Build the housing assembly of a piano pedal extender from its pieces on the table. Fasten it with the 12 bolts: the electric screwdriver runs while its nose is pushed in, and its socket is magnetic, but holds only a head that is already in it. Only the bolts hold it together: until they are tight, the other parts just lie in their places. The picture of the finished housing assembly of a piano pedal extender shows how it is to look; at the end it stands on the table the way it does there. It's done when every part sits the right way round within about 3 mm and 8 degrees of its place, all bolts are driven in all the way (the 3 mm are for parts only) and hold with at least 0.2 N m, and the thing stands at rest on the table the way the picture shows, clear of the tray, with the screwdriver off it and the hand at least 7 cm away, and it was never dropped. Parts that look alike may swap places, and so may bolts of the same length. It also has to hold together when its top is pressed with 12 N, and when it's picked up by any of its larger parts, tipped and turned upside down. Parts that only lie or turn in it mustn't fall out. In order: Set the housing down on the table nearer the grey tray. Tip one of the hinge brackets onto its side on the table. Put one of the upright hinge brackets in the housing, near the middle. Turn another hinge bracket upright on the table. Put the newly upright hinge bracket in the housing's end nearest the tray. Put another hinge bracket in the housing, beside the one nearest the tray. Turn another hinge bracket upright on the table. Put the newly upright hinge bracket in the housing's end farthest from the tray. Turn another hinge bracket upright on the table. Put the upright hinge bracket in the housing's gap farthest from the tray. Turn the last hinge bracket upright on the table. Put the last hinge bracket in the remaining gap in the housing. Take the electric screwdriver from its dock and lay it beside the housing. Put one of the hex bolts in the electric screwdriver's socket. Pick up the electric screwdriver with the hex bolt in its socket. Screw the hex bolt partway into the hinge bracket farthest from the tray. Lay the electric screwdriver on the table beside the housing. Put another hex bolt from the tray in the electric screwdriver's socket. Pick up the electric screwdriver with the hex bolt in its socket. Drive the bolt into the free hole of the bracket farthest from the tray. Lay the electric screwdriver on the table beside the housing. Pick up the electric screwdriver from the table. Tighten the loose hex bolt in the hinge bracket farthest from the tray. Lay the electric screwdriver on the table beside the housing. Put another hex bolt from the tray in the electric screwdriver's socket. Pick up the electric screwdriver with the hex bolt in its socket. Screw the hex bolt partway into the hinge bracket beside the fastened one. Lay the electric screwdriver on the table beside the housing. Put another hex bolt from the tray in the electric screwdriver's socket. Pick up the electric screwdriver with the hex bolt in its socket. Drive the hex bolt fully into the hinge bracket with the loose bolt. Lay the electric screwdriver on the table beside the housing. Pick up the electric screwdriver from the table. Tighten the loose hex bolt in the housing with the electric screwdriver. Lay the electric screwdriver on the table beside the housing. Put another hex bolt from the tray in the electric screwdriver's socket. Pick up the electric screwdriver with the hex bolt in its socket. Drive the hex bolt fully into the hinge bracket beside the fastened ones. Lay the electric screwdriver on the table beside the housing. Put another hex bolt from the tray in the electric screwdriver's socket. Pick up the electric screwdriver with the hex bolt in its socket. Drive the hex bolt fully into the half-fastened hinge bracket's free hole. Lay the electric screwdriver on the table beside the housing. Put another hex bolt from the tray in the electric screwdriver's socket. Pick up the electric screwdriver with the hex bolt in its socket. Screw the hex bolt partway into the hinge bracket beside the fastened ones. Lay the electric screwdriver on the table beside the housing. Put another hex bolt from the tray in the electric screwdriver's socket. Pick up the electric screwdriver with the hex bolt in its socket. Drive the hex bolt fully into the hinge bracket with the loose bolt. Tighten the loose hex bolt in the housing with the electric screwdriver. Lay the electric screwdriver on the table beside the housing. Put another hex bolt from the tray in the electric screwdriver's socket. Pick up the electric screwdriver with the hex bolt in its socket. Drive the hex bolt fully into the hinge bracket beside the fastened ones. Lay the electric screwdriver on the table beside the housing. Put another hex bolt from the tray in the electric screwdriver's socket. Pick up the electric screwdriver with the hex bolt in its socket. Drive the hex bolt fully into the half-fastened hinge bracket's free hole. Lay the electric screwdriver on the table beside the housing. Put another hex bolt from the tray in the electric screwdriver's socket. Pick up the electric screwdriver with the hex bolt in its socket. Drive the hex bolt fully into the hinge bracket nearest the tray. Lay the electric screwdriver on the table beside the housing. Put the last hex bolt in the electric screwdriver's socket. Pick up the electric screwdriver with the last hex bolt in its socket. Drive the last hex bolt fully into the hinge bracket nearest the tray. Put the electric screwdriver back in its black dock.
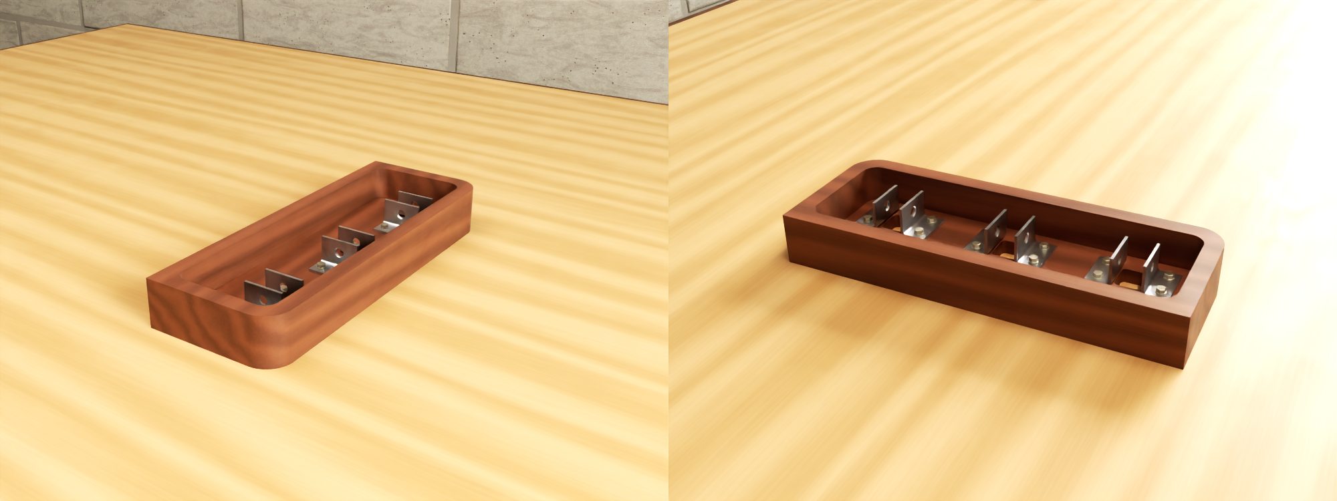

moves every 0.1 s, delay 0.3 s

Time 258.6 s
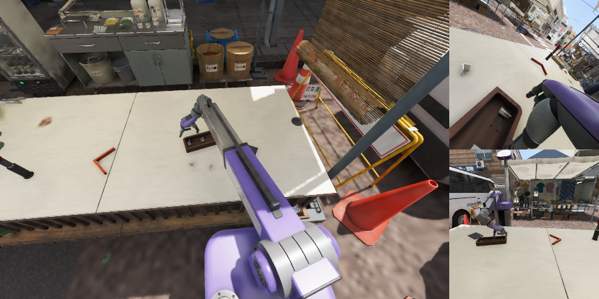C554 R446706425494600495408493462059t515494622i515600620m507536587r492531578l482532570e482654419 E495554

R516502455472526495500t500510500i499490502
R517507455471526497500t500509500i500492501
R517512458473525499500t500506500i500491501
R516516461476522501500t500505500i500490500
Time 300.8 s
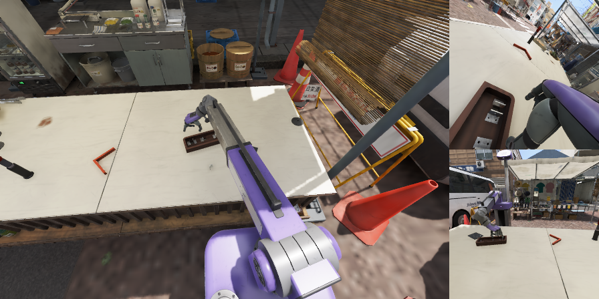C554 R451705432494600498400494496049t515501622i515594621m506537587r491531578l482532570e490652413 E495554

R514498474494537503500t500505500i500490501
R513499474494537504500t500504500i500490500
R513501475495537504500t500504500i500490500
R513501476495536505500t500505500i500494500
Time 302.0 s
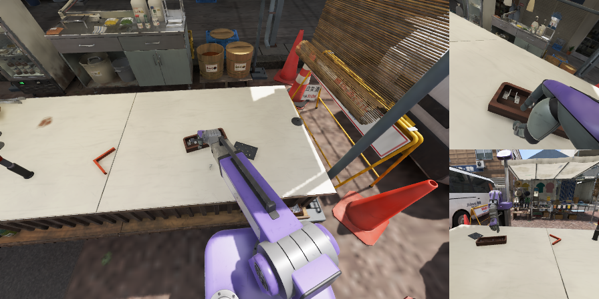C554 R464705404470595498486498599008t515527622i516564622m506537587r491531578l482532570e497652356 E495554

R513504474502538506500i500501500
R512503474503538506500t501506498i501495499m500499498r500500499l501500500
R511504474504538505500t501510497i501490498m500498496r501499496l501499496
R511505473505537505500t501510497i501490498m500498496l502499496
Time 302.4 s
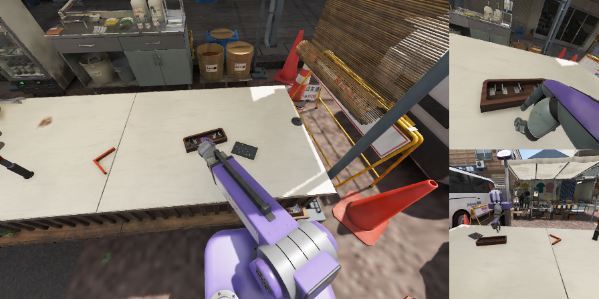C554 R469707395464592514535499594003t515532622i516564622m506537587r491531578l482532570e492654340 E495554

R512507471505537504500t499496501i499503500m500500501r500500501l500500501
R514508469505537503500l500501502
R514507469505535502500
R514507470505531502500l500501502
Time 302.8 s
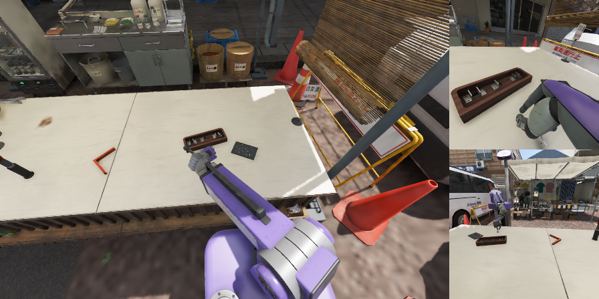C554 R473708386468588536575500566000t516540620i517556621m506535584r492531575l482532567e485656329 E495554

R513508474503524501500
R511509480502517500500
R507506489
R503503496
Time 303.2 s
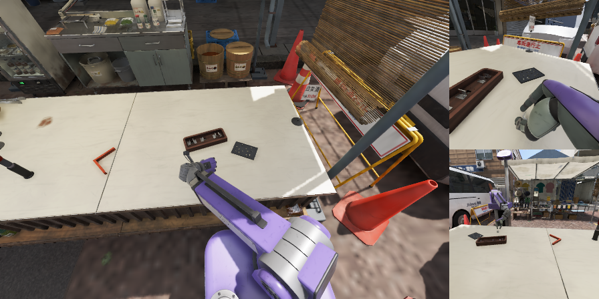C554 R478711375484583553596500527000t515534622i516562622m506536586r491531578l482532569e477661322 E495554

R501501499499501500500
R501500500
hold
hold
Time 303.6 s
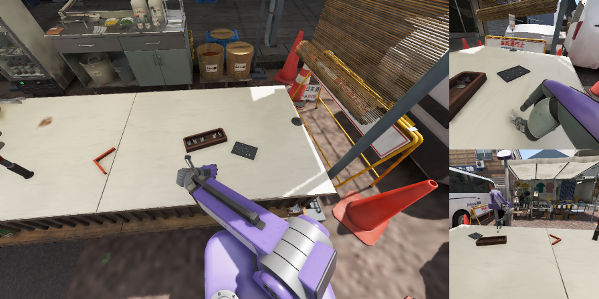C554 R481713370492582557599500513001t515533622i516562622m506536586r491531578l482533570e475663319 E495554

hold
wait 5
R500500502500501500500
R499502505500502500500
R499503509500504500500
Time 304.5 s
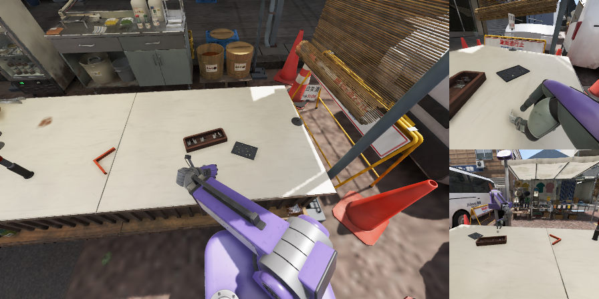C554 R481713370493582556599500512001t515533622i516562622m506536586r491531578l482533570e475663320 E495554

R499504510500504500500
R499506509500504500500
R499509505
R500511502
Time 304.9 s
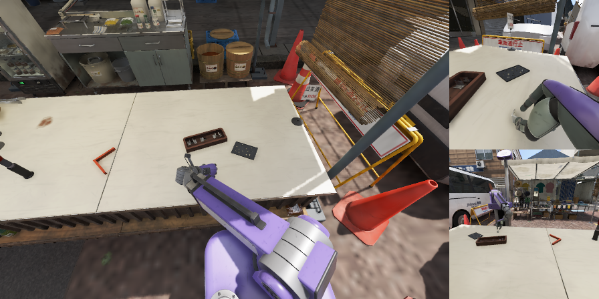C554 R481714372495582557600500509001t515533622i516562622m506536586r491531578l482533570e473664322 E495554

R501511500
R501508499
R501505499
Rt500503500i500497499
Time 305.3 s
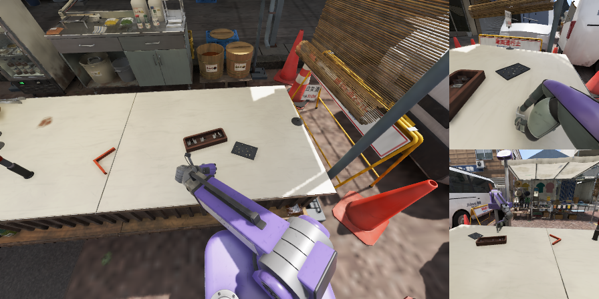C554 R481718374496582557600500506001t515533622i516562622m506536586r491531578l482533570e471667325 E495554

R501501500t501504499i501496499r500500499
Rt501509497i501492498m500499497r500499496l501499497
Rt501509497i501491498m500498496l501499496
Rm500498496r500499496l502499496
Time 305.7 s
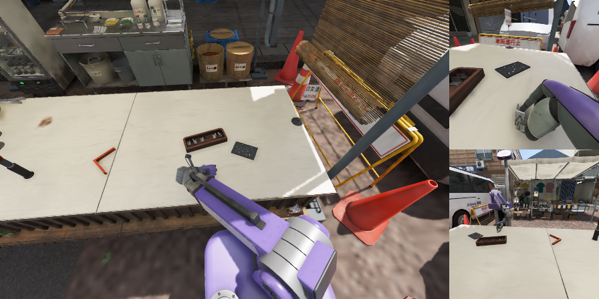C554 R481720374496582557600500506000t515534622i516561622m506536586r491531578l482533570e471669325 E495554

Rt501505499i501495499m500498496r500499496l502499496
Rt500508498i501493498m500498496r500499496l501499496
Rt500507499i501495499m500498496r500499496l501499496
Rt500510498i501494498m500499496r500499496l501499496
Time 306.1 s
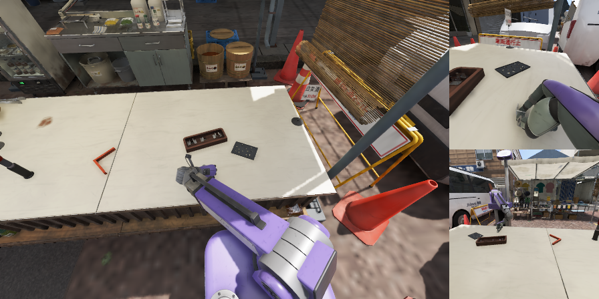C554 R481720374496582557600500507000t516540620i517554621m506535583r491530575l483532566e471669325 E495554

Rt501510497m500499496r500499496l501500496
Rt501512496i501492497m501499496r500499496
Rm501499496r500499496l500500498
Rm501499496r500500496l500500498
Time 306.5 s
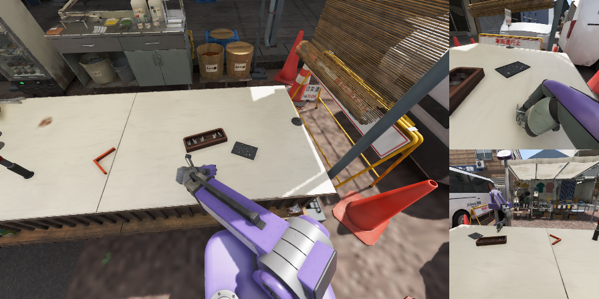C554 R481720374496582557600500507000t516541621i517554620m506534580r491529571l484530561e471669325 E495554

Rt500510496m500499496r500500496
Rm500499496l500501499
Rm500499496r500500497
Rm500499496
Rm500499496r500501498
